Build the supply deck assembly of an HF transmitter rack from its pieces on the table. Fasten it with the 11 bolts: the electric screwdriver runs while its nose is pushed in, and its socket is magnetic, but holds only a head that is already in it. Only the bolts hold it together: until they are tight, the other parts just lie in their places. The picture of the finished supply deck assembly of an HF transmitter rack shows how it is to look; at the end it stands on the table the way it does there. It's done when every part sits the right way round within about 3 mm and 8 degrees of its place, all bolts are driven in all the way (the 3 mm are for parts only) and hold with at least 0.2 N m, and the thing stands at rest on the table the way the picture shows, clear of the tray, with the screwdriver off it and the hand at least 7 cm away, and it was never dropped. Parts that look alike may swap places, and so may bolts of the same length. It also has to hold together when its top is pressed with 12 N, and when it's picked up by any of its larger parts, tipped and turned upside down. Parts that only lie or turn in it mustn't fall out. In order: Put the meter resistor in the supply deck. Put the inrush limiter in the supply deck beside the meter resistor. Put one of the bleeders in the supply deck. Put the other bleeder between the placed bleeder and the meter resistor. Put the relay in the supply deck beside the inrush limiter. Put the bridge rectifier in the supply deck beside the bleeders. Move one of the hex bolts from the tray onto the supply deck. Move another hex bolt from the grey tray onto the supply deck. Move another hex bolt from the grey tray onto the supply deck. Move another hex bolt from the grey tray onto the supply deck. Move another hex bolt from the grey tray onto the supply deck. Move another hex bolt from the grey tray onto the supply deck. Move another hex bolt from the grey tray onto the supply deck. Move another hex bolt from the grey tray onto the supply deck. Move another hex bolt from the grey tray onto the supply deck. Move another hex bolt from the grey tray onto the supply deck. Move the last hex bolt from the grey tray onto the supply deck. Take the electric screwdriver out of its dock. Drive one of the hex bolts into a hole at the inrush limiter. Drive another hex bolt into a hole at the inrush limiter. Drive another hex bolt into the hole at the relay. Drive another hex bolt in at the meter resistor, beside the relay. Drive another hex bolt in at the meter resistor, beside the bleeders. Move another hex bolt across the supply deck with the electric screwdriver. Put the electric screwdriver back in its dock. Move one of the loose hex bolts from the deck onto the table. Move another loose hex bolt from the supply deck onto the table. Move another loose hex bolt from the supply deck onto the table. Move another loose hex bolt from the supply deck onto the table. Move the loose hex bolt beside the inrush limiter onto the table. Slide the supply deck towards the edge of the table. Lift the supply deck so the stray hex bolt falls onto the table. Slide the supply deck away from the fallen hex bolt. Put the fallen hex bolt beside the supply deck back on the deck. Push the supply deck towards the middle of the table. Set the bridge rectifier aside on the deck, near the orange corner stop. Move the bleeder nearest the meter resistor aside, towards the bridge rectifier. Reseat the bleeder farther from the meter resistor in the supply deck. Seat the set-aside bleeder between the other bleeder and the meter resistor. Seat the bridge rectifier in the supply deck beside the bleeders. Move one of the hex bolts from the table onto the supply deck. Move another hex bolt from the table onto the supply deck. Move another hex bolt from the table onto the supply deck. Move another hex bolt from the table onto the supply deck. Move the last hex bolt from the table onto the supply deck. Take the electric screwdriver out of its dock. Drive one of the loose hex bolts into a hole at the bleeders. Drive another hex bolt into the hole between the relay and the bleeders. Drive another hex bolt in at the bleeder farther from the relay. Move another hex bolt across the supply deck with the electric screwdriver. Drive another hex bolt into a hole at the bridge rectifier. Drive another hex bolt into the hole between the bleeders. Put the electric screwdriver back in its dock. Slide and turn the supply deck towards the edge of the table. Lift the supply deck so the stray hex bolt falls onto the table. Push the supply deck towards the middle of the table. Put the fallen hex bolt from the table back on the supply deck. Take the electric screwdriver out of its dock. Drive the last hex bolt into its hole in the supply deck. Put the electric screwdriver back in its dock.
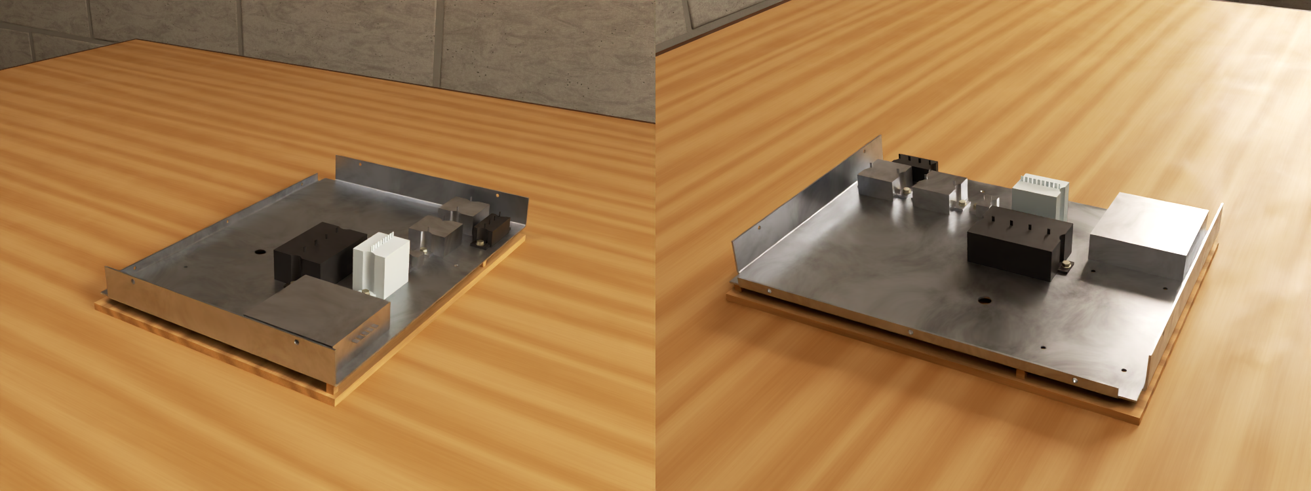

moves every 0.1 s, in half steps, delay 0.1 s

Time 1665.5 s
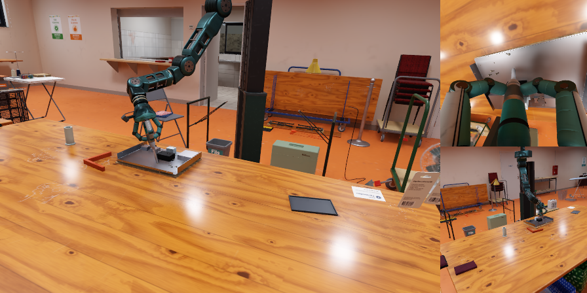C520 R433598524525596490465518592024t500479635i518510634m483510634e459523587

Ri487489489m515490487
Ri487489489m515490487
Ri487489489m515490487
Ri487489489m515490487
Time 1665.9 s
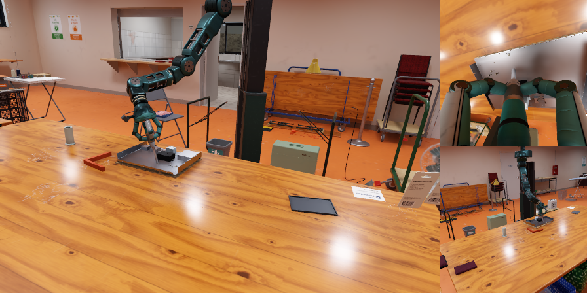C520 R433598524525596490465518592024t500479635i518510634m483510634e459523587

Ri487489489m515490487
Ri487489489m515490487
Ri487489489m515490487
Ri487489489m515490487
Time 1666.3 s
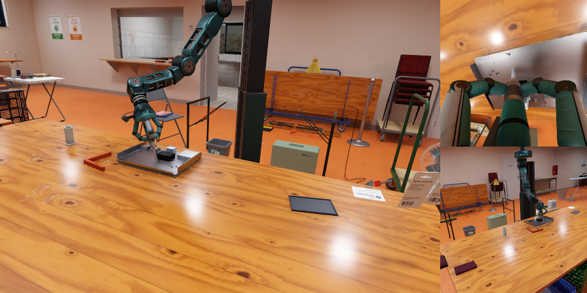C520 R433598524525596490465518592024t500479635i518510634m483510634e459523587

Ri487489489m515490487
Ri487489489m515490487
Ri487489489m515490487
Ri487489489m515490487
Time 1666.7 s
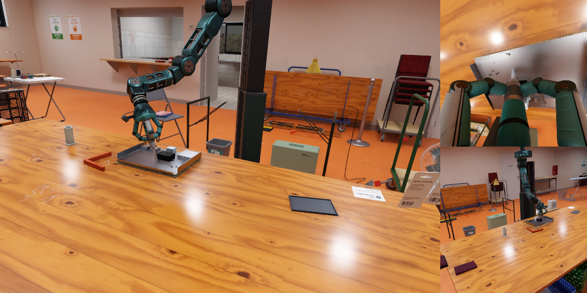C520 R433598524525596490465518592024t500479635i518510634m483510634e459523587

Ri487489489m515490487
Ri487489489m515490487
Ri487489489m515490487
Ri487489489m515490487
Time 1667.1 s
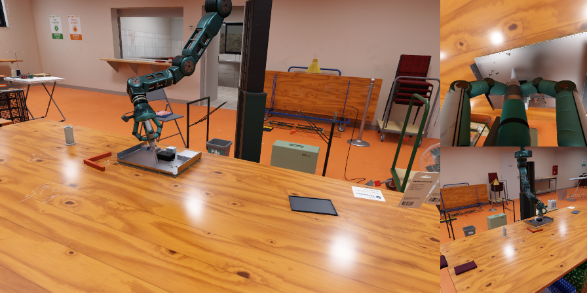C520 R433598524525596490465518592024t500479635i518510634m483510634e459523587

R502500499i487489489m515490487
R504500499i487489489m515490487
R504498499i487489489m515490487
R504498499i487489489m515490487
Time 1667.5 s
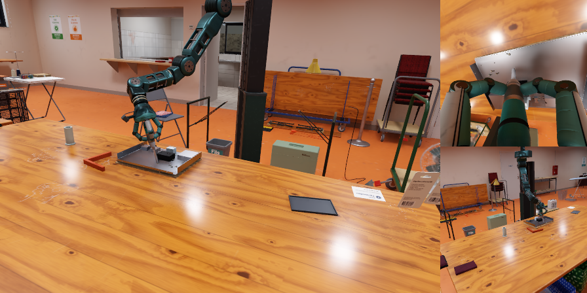C520 R434598524525596490465518592024t500479635i518510634m483510634e459523587

R504498499i487489489m515490487
R504498499i487489489m515490487
R503498500503518497500i487489489m515490487
R503500500509542495500i487489489m515490487
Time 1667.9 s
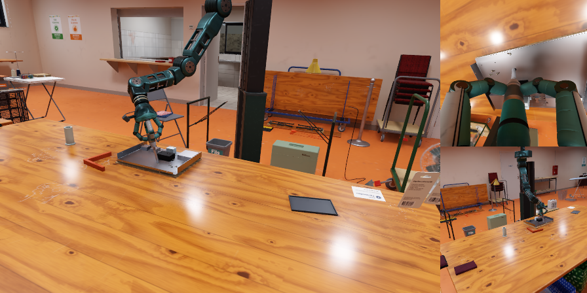C520 R434597524525596490465518592024t500479635i518510634m483510634e460524587

R503500500513556494500i487489489m515490487
R501500502515558493500i487489489m515490487
R501500502506526495500i487489489m515490487
R502500499494478502500i487489489m515490487
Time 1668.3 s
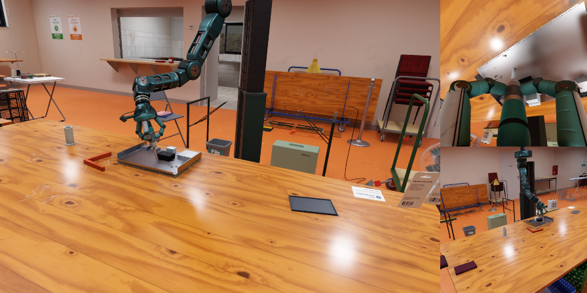C520 R434597524525596490499511599024t500479635i518510634m483510634e466528591

R500500497488448505500i487489489m515490487
R500500497487442506500i487489489m515490487
R507498496492458509500i487489489m515490487
R515494493502480514500i487489489m515490487
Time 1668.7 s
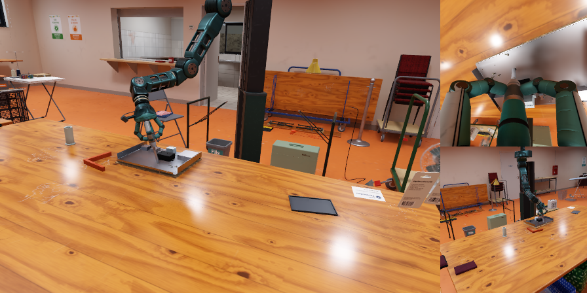C520 R434598524525596491473516595024t500479635i518510634m483510634e462525588

R521494491508496519500i487489489m515490487
R521494491508500522500i487489489m515490487
R521496491508500522500i487489489m515490487
R521500491508500522500i487489489m515490487
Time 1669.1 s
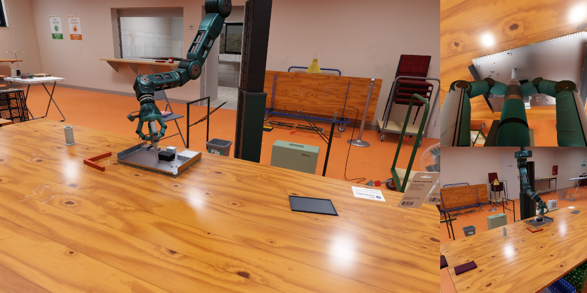C520 R437597522512599496463508592024t500479635i518510634m483510634e467528588

R515500493506502516500i487489489m515490487
R506500498i487489489m515490487
R503500500500500500500i487489489m515490487
Ri487489489m515490487
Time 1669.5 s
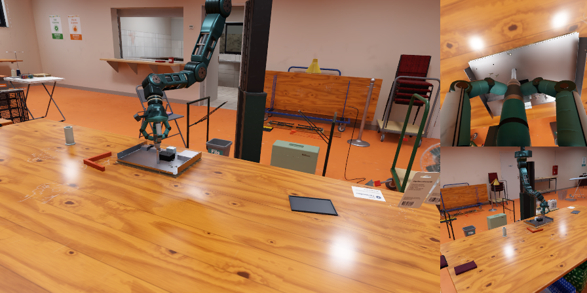C520 R440597521501600501463500593024t500479635i518510634m483510634e473530589

Ri487489489m515490487
Ri487489489m515490487
Ri487489489m515490487
Ri487489489m515490487
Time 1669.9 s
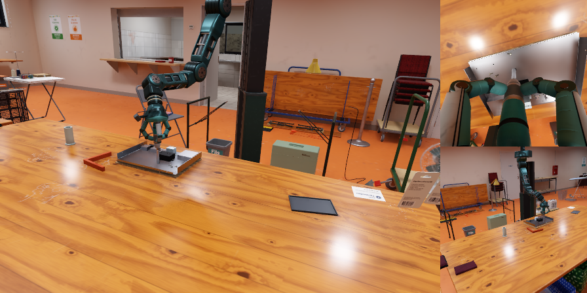C520 R440597521501600501463500593024t500479635i518510634m483510634e473530589

Ri487489489m515490487
Ri487489489m515490487
Ri487489489m515490487
R500500500i487489489m515490487
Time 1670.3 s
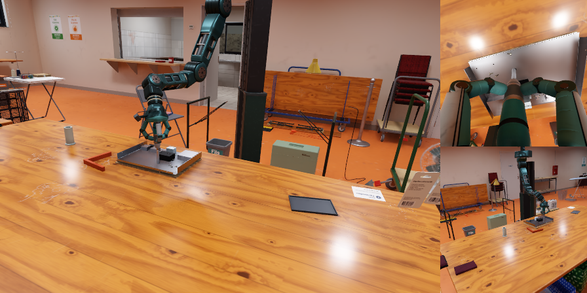C520 R440597521501600500463500593024t500479635i518510634m483510634e473530589

Ri487489489m515490487
Ri487489490m515490488
Ri487489490m515490488
Ri487489489m515490487
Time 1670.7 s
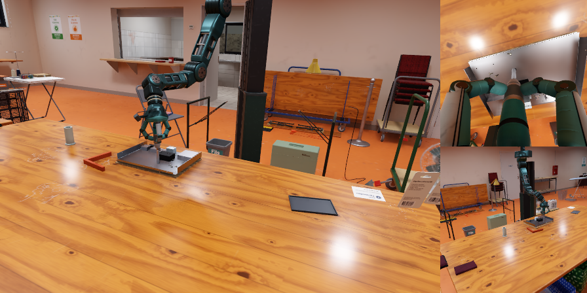C520 R440597521501600500463500593024t500479635i518510634m483510634e473530589

Ri487489489m515490487
Ri487489489m515490487
Ri487489490m515490488
Ri487489490m515490488
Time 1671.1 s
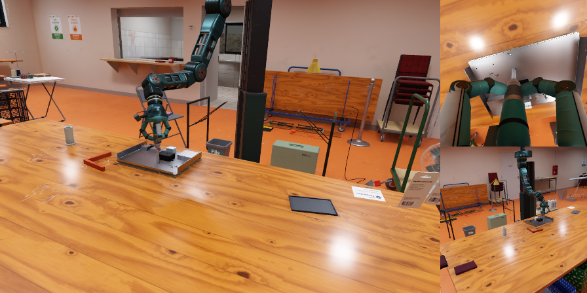C520 R440597521501600500463500593024t500479635i518510634m483510634e473530589

Ri487489489m515490487
Ri487489489m515490487
Ri487489489m515490487
Ri487489490m515490488
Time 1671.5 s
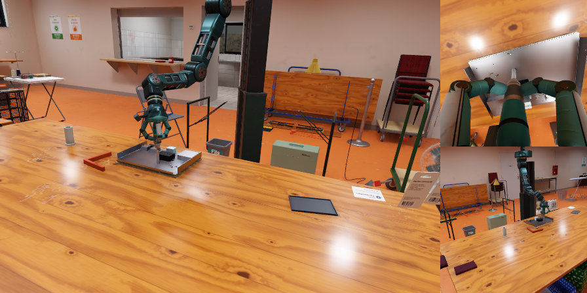C520 R440597521501600500463500593024t500479635i518510634m483510634e473530589

Ri487489490m515490488
Ri487489490m515490488
Ri487489489m515490487
Ri487489489m515490487
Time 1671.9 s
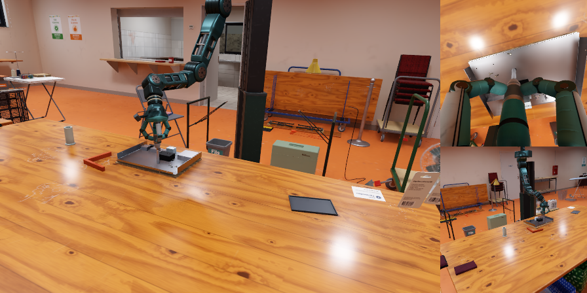C520 R440597521501600500463500593024t500479635i518510634m483510634e473530589

Ri487489490m515490488
Ri487489490m515490488
Ri487489490m515490488
Ri487489489m515490487
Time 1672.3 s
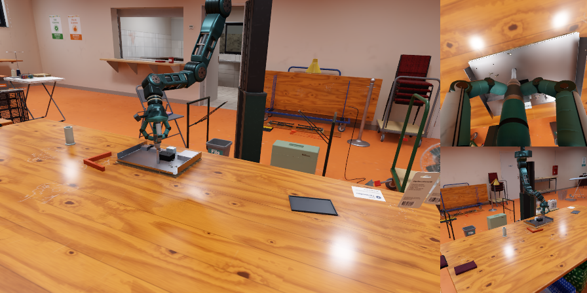C520 R440597521501600500463500593024t500479635i518510634m483510634e473530589

Ri487489489m515490487
Ri487489490m515490488
Ri487489490m515490488
Ri487489490m515490488
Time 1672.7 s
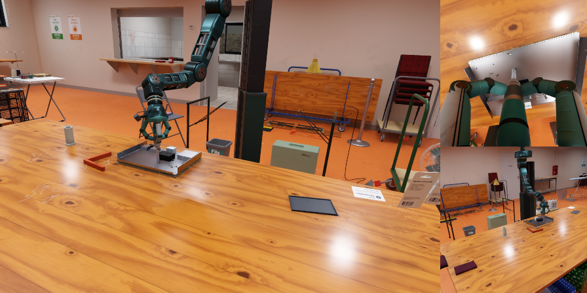C520 R440597521501600500463500593024t500479635i518510634m483510634e473530589

Ri487489489m515490487
Ri487489489m515490487
R500498500i487489490m515490488
R500494500i487489490m515490488
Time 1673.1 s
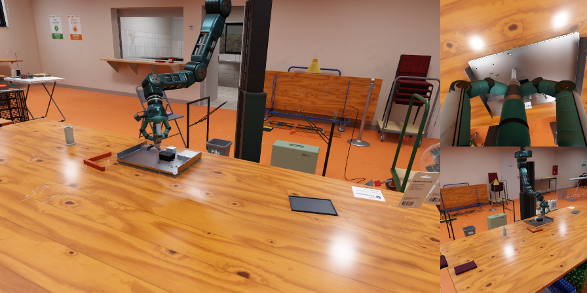C520 R440597521501600500463500593024t500479635i518510634m483510634e473530589

R498484501i487489489m515490487
R497472503i487489489m515490487
R493464511i487489489m515490487
R494460524i487489489m515490487
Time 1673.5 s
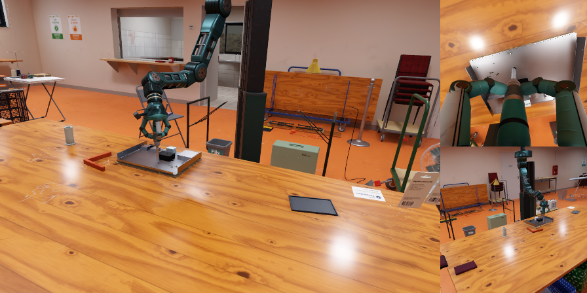C520 R440594522501600500463500593024t500479635i518510634m483510634e473530589

R493464542i487489489m515490487
R491470562i487489489m515490487
R486484587i487489489m515490487
R482494601i487489489m515490487
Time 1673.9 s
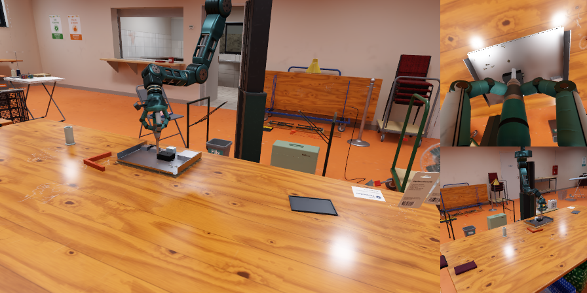C520 R438587530501600500463501593024t500479635i518510634m483510634e475533595

R482504598i487489489m515490487
R484508584i487489489m515490487
R488514564i487489489m515490487
R495518544i487489489m514490487
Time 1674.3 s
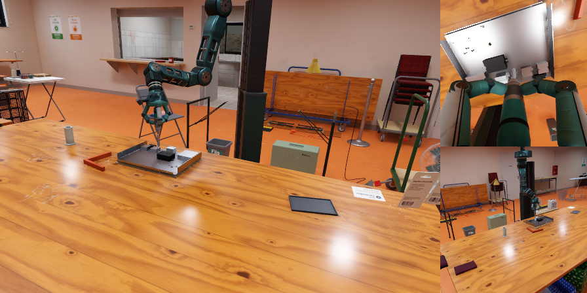C520 R435587550502600500463501593024t500479635i518510634m483510634e479536606

R498520523i487489489m514490487
R498516507i487489489m514490487
Ri487489489m514490487
Ri487489489m514490487
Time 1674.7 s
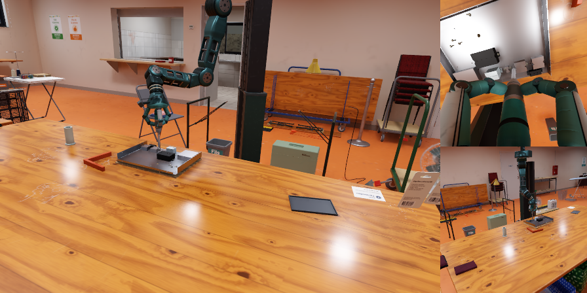C520 R434591556502600500463501593024t500479635i518510634m483510634e481537609

Ri487489489m514490487
Ri487489489m514490487
R500500500i487489489m514490487
Ri487489489m514490487
Ri487489489m514490487
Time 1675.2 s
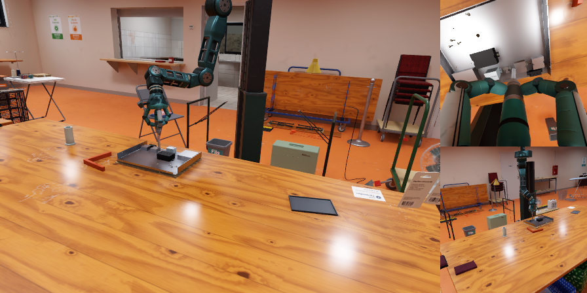C520 R434592556502600500463500593024t500479635i518510634m483510634e481537609

Ri487489489m514490487
Ri487489489m514490487
Ri487489489m514490487
Ri487489489m514490488
Ri487489489m514490488
Ri487489489m514490487
R503502500i487489489m514490487
R503506500500500503500i487489489m514490487
R503508500498500504500i487489489m514490488
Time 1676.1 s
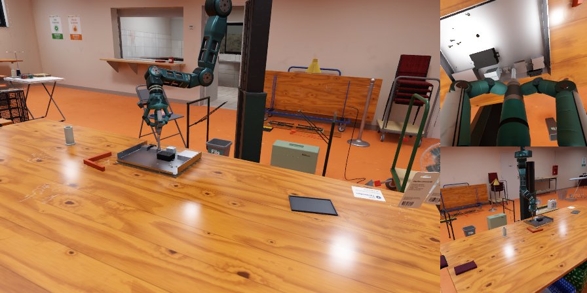C520 R434592556501600500463500593024t500479635i518510634m483510634e481537609

R503506500i487489489m514490488
R501502502498500501500i487489489m514490488
Ri487489489m514490487
R500498500i487489489m514490487
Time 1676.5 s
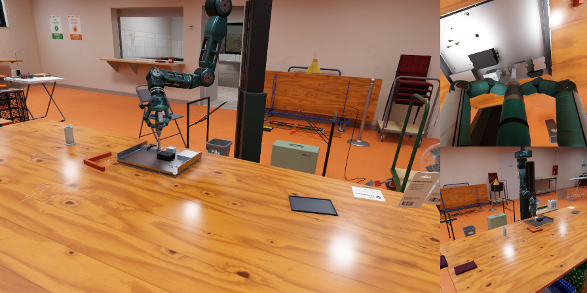C520 R435594556500600499462500593024t500479635i518510634m483510634e482538610

Ri487489489m514490488
Ri487489489m514490488
Ri487489489m514490488
Ri487489489m514490488
R500502500i487489489m514490488
R502504499i487489489m514490488
R503504500i487489489m514490488
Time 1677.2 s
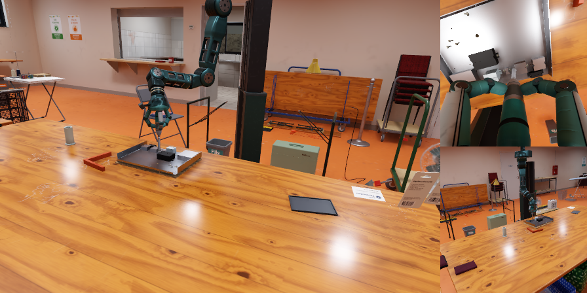C520 R435594556499600499463500593024t500479635i518510634m483510634e482538610

R503504500i487489489m514490488
Ri487489489m514490488
Ri487489489m514490488
Ri487489489m514490488
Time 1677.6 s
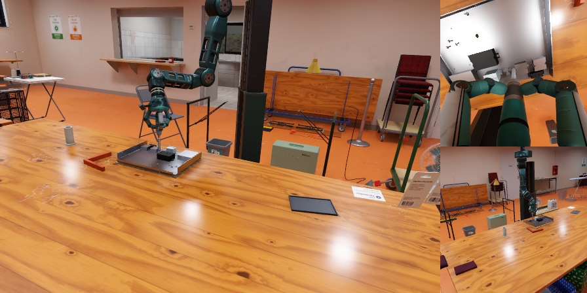C520 R435594556499600499463501593024t500479635i518510634m483510634e482538610

Ri487489489m514490488
Ri487489489m514490488
Ri487489489m514490488
Ri487489489m514490488
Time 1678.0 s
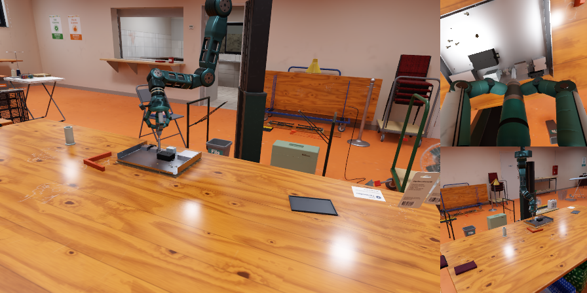C520 R435594556499600499463501593024t500479635i518510634m483510634e483538610

Ri487489489m514490488
Ri487489489m514490488
Ri487489489m514490488
Ri487489489m514490488
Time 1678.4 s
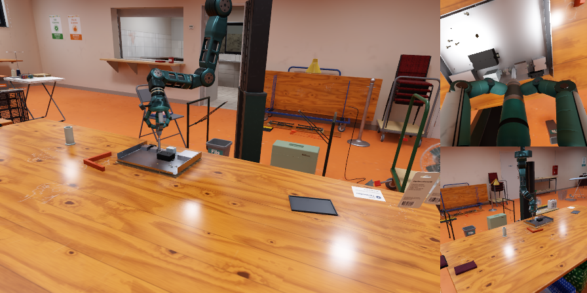C520 R435594556499600499463501593024t500479635i518510634m483510634e483538610

Ri487489489m514490488
R498500501i487489489m514490488
Ri487489489m514490488
Ri487489489m514490488
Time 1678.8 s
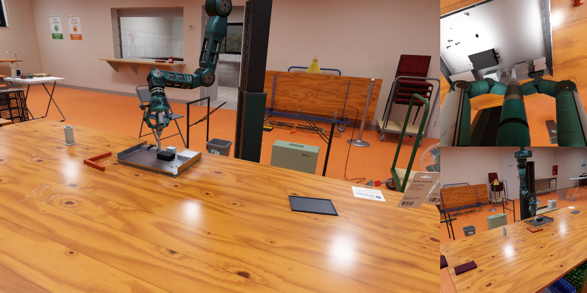C520 R435594556499600499463500593024t500479635i518510634m483510634e482538610

R498500501i487489489m514490488
R496500501i487489489m514490488
R496500501i487489489m514490488
R496500501i487489489m514490488
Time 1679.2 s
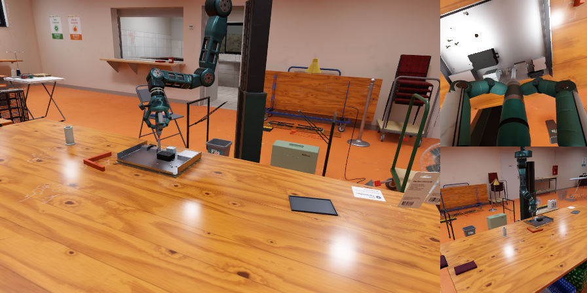C520 R434594556500600499463501593024t500479635i518510634m483510634e482538610

Ri487489489m514490488
R497500500i487489489m514490488
R500500500i487489489m514490488
R502500499i487489489m514490488
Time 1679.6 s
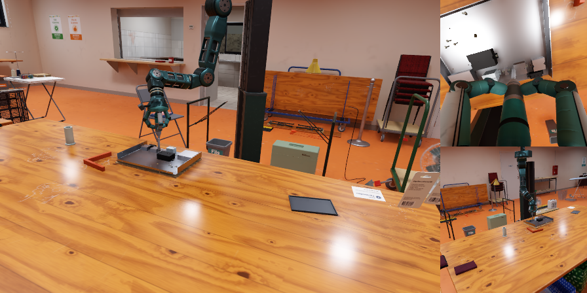C520 R434595556500600499462501593024t500479635i518510634m483510634e482537610

R504500499i487489489m514490488
R504500499i487489489m514490488
Ri487489489m514490488
R502500499i487489489m514490488
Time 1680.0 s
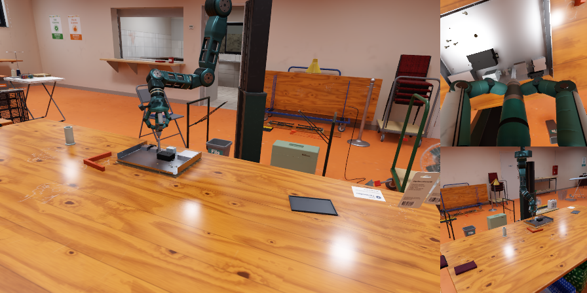C520 R434595556499600499463500593024t500479635i518510634m483510634e482538610

Ri487489489m514490488
Ri487489489m514490488
Ri487489489m514490488
Ri487489489m514490488
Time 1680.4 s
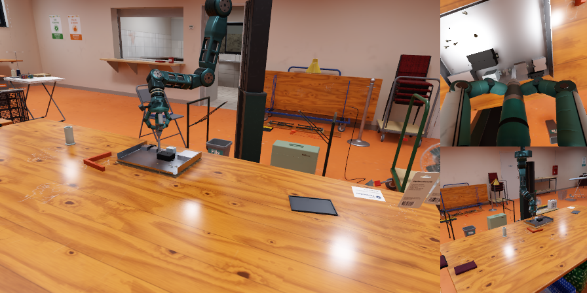C520 R435595556499600499463500593024t500479635i518510634m483510634e482538610

Ri487489489m514490488
Ri487489489m514490488
Ri487489489m514490488
R503498497i487489489m514490488
